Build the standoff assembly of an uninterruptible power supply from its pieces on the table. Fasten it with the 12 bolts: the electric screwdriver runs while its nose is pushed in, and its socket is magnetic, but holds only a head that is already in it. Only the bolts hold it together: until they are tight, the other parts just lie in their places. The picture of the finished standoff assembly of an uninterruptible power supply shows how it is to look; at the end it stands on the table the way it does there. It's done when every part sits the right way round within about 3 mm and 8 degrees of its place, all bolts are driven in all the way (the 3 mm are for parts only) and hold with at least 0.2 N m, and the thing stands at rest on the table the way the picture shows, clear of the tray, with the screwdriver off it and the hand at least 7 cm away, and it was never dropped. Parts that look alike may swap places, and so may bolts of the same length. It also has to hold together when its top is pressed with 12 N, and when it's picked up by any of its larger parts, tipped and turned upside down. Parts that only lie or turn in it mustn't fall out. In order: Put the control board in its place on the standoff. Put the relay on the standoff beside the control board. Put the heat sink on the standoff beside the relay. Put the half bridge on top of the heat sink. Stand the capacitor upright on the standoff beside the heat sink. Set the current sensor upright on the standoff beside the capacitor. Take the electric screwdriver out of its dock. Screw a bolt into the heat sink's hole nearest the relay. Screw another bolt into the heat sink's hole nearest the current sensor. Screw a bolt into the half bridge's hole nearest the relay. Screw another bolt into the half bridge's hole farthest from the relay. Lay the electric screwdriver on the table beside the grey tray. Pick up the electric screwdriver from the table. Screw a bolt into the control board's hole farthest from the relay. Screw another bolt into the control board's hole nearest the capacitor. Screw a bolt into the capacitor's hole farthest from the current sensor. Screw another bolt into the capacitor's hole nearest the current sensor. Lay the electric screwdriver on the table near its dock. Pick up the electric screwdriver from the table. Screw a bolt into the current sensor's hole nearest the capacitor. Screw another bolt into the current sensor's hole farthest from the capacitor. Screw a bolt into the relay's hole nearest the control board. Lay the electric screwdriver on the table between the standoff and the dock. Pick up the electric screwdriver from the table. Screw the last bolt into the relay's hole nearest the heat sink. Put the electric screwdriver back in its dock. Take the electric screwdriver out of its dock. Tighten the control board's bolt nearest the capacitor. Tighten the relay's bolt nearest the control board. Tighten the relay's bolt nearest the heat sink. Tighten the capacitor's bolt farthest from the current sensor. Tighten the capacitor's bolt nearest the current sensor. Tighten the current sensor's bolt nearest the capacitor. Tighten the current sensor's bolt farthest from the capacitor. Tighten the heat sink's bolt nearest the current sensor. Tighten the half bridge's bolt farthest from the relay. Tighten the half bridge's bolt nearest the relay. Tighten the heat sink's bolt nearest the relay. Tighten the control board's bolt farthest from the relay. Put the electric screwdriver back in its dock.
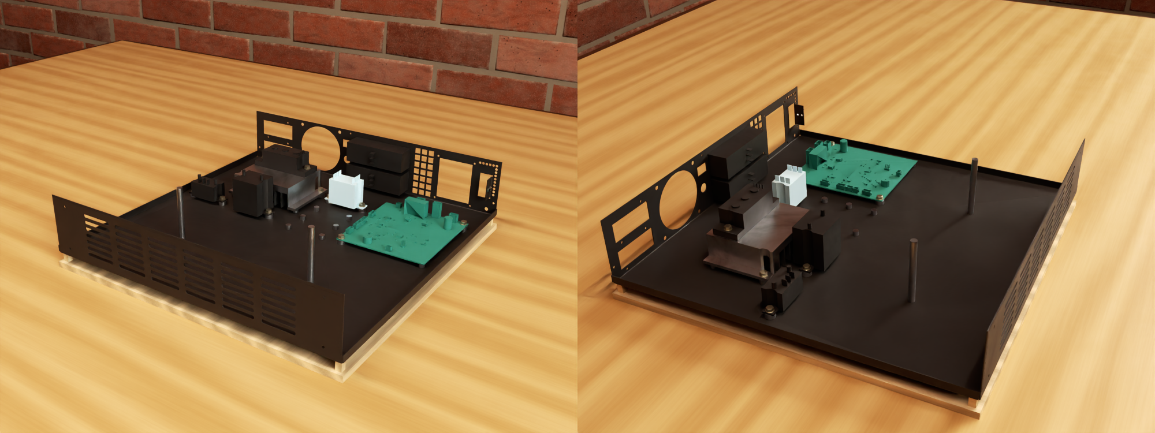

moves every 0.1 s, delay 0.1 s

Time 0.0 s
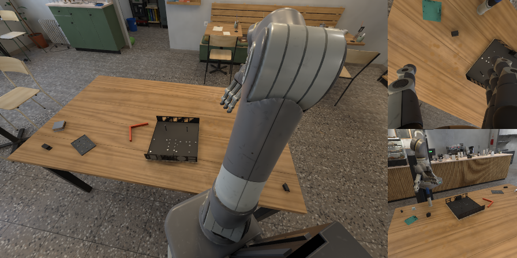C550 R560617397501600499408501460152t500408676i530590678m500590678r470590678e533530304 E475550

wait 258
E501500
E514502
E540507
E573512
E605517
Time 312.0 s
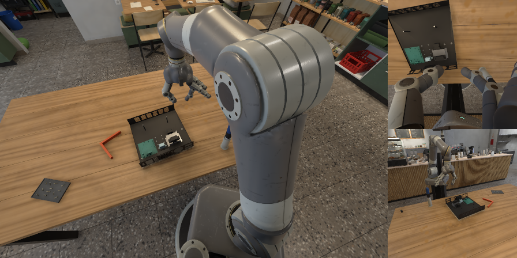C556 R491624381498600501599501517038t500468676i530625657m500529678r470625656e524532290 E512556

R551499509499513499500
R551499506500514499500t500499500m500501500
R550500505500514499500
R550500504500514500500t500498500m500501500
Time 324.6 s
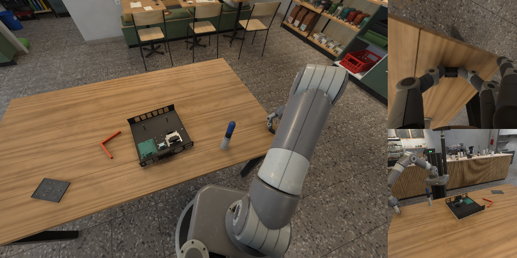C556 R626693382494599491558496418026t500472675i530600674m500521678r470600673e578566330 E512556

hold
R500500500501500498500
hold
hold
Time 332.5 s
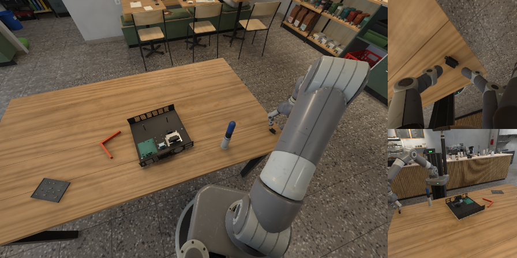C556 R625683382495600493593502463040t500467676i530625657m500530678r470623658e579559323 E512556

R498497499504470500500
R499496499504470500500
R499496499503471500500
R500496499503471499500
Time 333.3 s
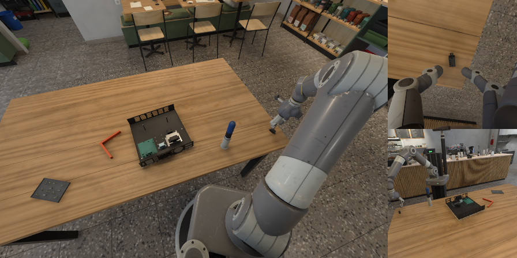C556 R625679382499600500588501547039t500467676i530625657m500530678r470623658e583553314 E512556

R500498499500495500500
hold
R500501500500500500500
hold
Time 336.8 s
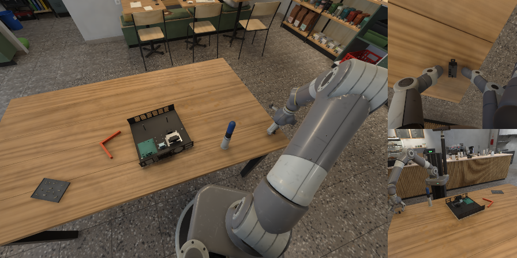C556 R625693381499600501583500555039t500468676i530625657m500530678r470623658e588559318 E512556

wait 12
Rt500503500m500496500
Rt500505500m500495500
Rt500505500m500495500
Rt500505500m500495500
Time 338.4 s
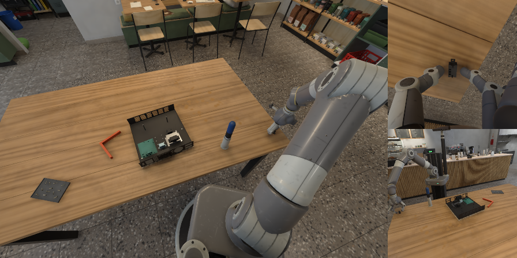C556 R625693381499600501583500555032t500471676i530625657m500527678r470623658e588559318 E512556

Rt500505500m500495500
Rt500505500m500495500
Rt500505500m500495500
Rt500505500m500495500
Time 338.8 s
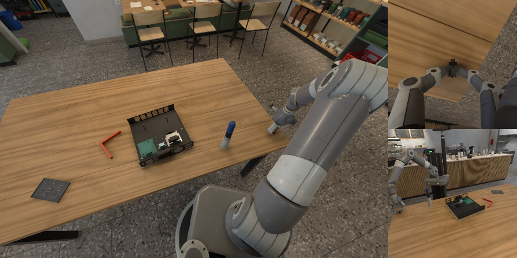C556 R625693381499600501583500555020t500477676i530625657m500521678r470623658e588559318 E512556

Rt500505500m500495500
Rt500505500m500495500
Rt500501500i500499501m500497499r500501499
Rt500504498i500495504m500493497r500498501
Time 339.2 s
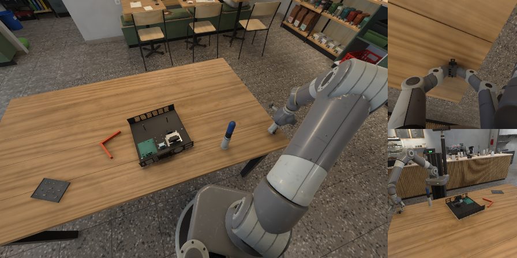C556 R625693381499600501583500555015t500480676i530625657m500518679r470623658e588559318 E512556

Ri500493506m500492496r500494505
Rt500506498i500493506m500491497r500493506
Ri500492506r500495504
Ri500492506r500497502
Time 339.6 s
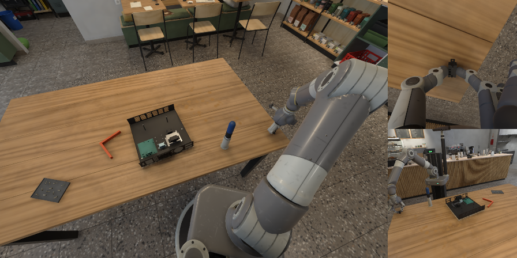C556 R625693381499600501583500555014t500480676i530618662m500517678r470615665e588559318 E512556

Ri500492506r500497502
Ri500492505
Ri500493504r500496503
Rr500496503
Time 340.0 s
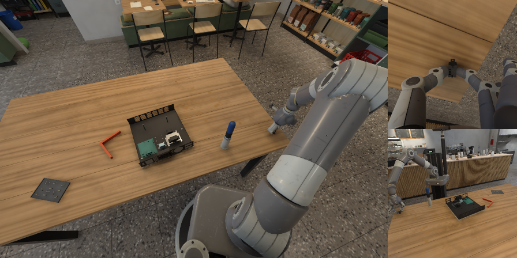C556 R625693381499600501583500555014t500481676i530608670m500517678r470612667e588559318 E512556

Ri500495503r500497502
Ri500494503r500501499
hold
Rr500500499
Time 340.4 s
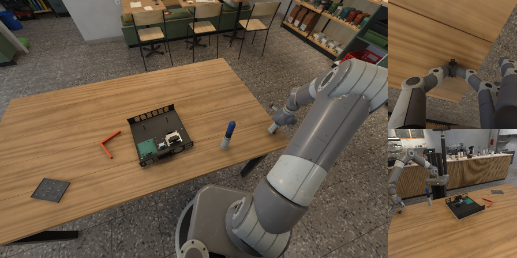C556 R625693381499600501583500555014t500481676i530602673m500517678r470609669e588559318 E512556

Rr500497502
Rr500495503
Rr500494503
Rr500497502
Rr500497501
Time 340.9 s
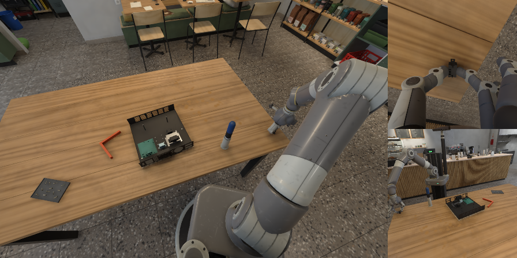C556 R625693381499600501583500555014t500481676i530600674m500518678r470604672e588559318 E512556

R500497501r500497502
R499492501r500498501
R498485501500498500500r500497501
R496477501500496500500r500499500
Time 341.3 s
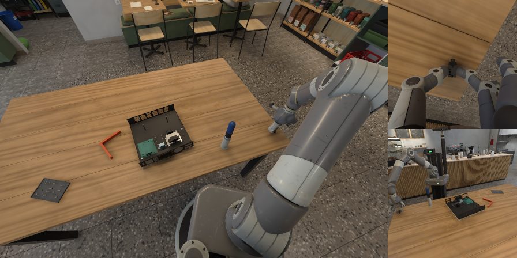C556 R624691381499600501583500556014t500481676i530600674m500518678r470602673e587558317 E512556

R493468501500494501500r500499500
R489461501500491501500
R487454502500488500500
R485452503499485500500
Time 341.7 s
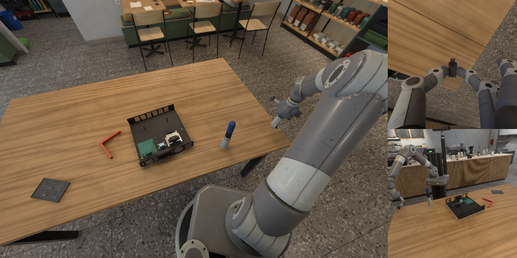C556 R620673382499600501574500567014t500481676i530600674m500518678r470600674e582549310 E512556

R481457504499483500500
R476465505499480500500
R471476505499476500500
R467486505499473501500
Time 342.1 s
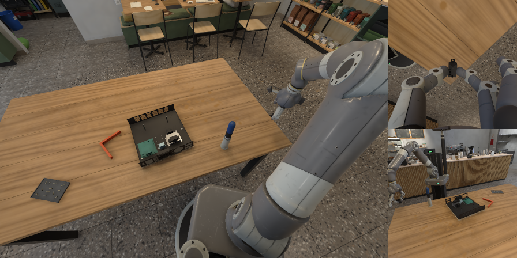C556 R612658383499600500555500584014t500481676i530600674m500518678r470600674e577543305 E512556

R465495505499471501500
R464499506499469500500
R463500507499469500500
R462500507499469501500
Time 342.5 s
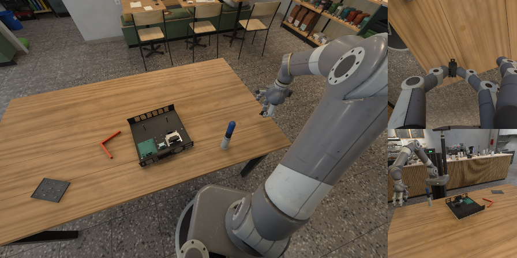C556 R596656386499600499512501599014t500481676i530600674m500518678r470600674e573541303 E512556

R462500506500468501500
R463499505500468501500
R464499505500469500500
R464500505500469500500
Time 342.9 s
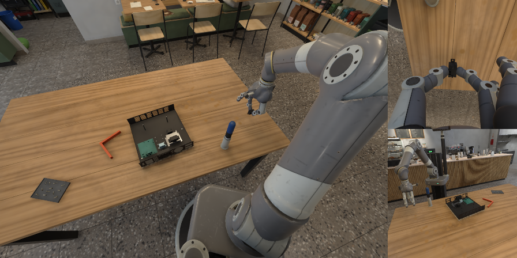C556 R580656389499600498463502593014t500481676i530600674m500518678r470600674e570540304 E512556

R464500503500469501500
R465500501500469501500
R465500500500469501500
R465500499499469500500e499500504
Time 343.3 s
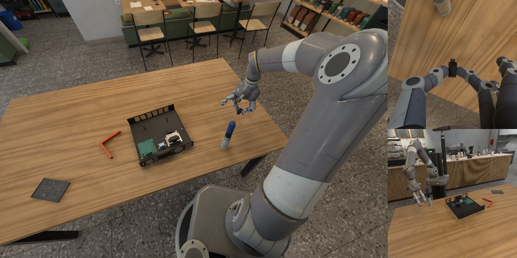C556 R562656390500600498420501560014t500481676i530600674m500517678r470600674e567540305 E512556

R464500500499469500500
R465499501500468501500
R465499501500468501500
R465499500500469501500
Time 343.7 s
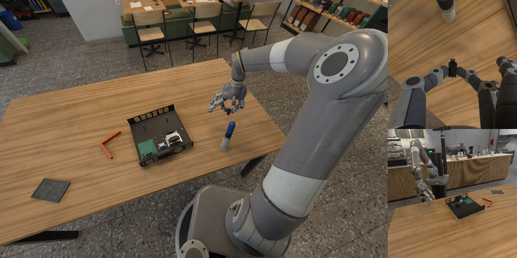C556 R548656390501600497402501521014t500481676i530600674m500517678r470600674e567541307 E512556

R464500500500469501500
R464500500500469501500
R464500499500469501500
R465501498500468500500
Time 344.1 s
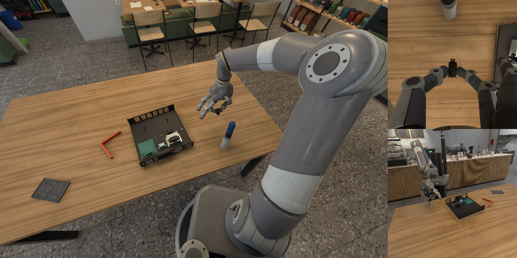C556 R532656391501600498404500473014t500481676i530600674m500517678r470600674e565542310 E512556

R465502497500468500500
R465501497500469501500
R465501495500469501500
R465500493500469501500
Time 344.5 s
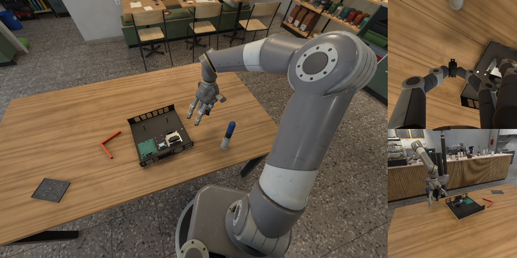C556 R515657389502600498432500427014t500481676i530600674m500517678r470600674e561545315 E512556

R464499492500469501500
R465499493500469501500
R465499494500468501500
R466500494500469501500
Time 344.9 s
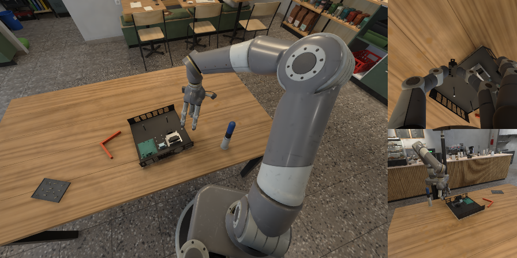C556 R499657386502600499475499403014t500481676i530600674m500517678r470600674e558548319 E512556

R467505494500470501500
R469510494500472501500
R473521495500475501500e492518519
R476530495500479501500
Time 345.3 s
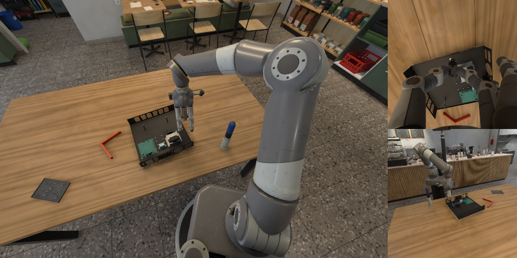C556 R486660384501600499513499401014t500481676i530600674m500517678r470600674e554551324 E512556

R481537496500484501500
R486539497500488501500
R490537497500491501500
R493531498501494500500
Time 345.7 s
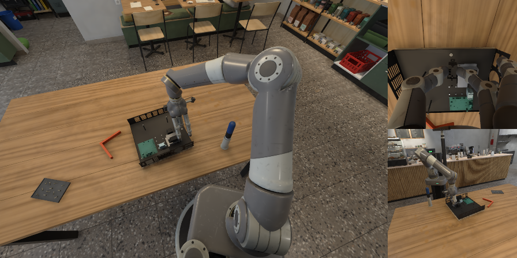C556 R479676382501600498536498407014t500481676i530600674m500517678r470600674e551561333 E512556

R496522499
R499515500
R501510501
R500506500
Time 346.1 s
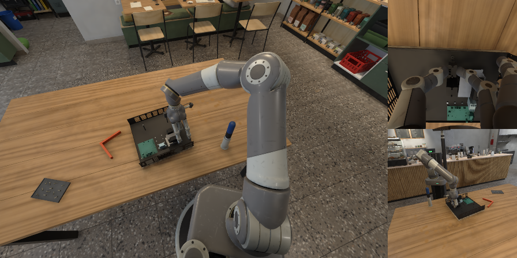C556 R477686382501600499540499408014t500481676i530600674m500517678r470600674e548567337 E512556

hold
hold
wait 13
R501501501
R501503501499500500500
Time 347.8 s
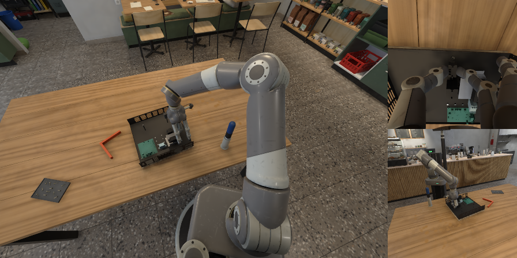C556 R477687382501600499540499408014t500481676i530600674m500517678r470600674e548567337 E512556

R502504501
R502504500499500499500
R501503500
R500501500
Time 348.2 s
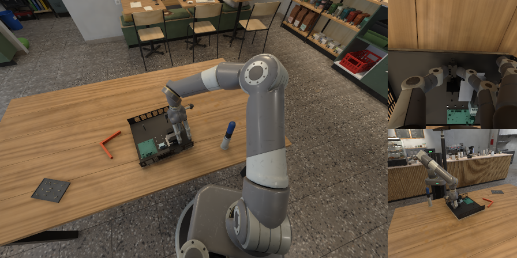C556 R478688382501600498540498408014t500481676i530600674m500517678r470600674e548568338 E512556

hold
hold
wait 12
R499500500
hold
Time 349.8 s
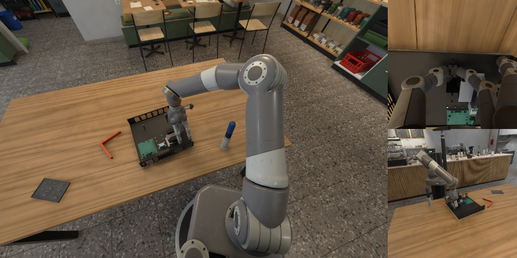C556 R478688383502600498540497408014t500481676i530600674m500517678r470600674e547568338 E512556

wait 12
R500500499
R499500499
hold
R500499500
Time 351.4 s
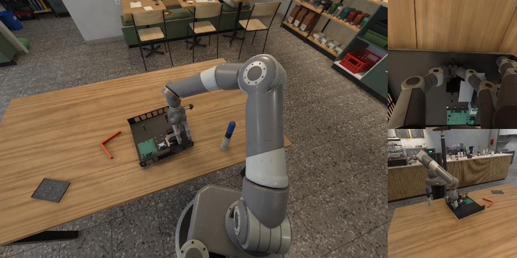C556 R477688382502600498540497408014t500481676i530600674m500517678r470600674e547568338 E512556

hold
hold
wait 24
R501500500
hold
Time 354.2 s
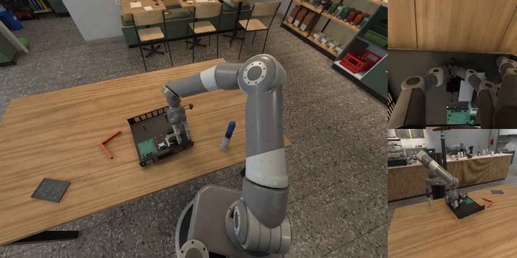C556 R477688382502600498540497408014t500481676i530600674m500517678r470600674e547568338 E512556

hold
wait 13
R500502500
R500503500e503505501
hold
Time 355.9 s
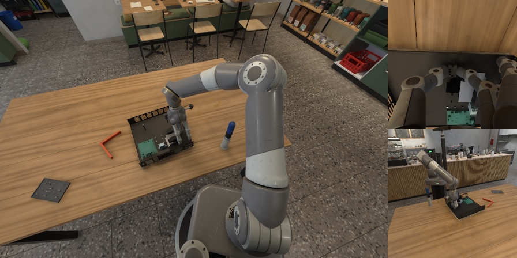C556 R478689382502600498540497408013t500481676i530600674m500517678r470600674e547568338 E512556

hold
Rt500504499m500494498
hold
hold
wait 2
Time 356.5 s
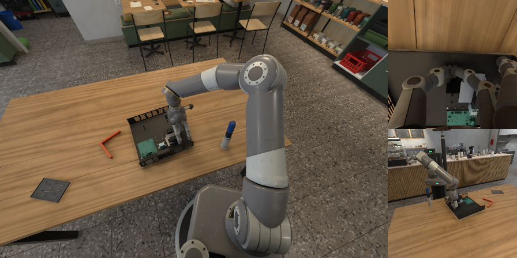C556 R478688382502600498540497408007t500483676i530600674m500514677r470600674e548569339 E512556

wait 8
Rt500502499m500497499
Rt500500499m500499500
Rt500498500m500502500
Rt500497500m500503500
Rt500496500m500504499
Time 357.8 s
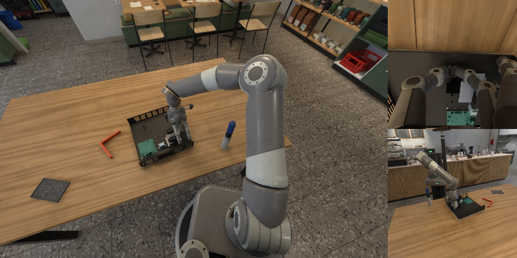C556 R478688382502600498540497408010t500481675i530600674m500515678r470600674e548569339 E512556

Rt500496500m500504500
Ri500511494m500504500r500511494
Rt500498500i500516490m500503501r500515491
Ri500516490r500516490
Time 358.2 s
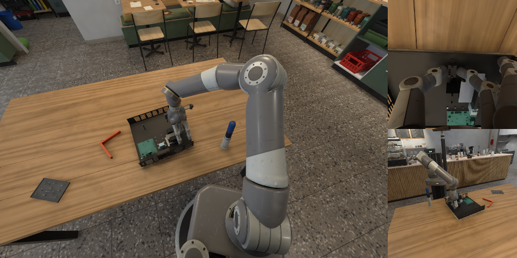C556 R478688382502600498540497408018t500478675i530605671m500519677r470605671e548569339 E512556

Ri500514489m500502501r500514489
Rt500499500i500511492r500510492
Rm500501500r500507494
Ri500504497r500504497
